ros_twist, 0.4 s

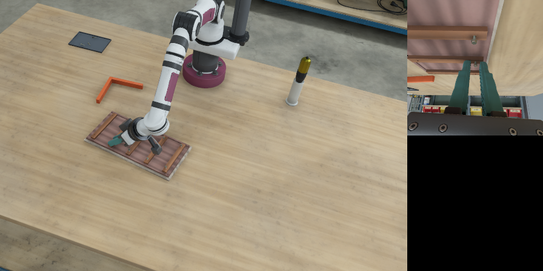R 476 -152 799, -13 -65 -75, 97 -23 3, 14. Camera 1196 291 1781, -65 -14 -75, -31 95 9

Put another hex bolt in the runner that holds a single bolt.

twist: {linear: {x: -0.045, y: -0.089, z: 0.082}, angular: {x: 0.56, y: -0.08, z: 0.45}}
gripper: {position: 0.021}
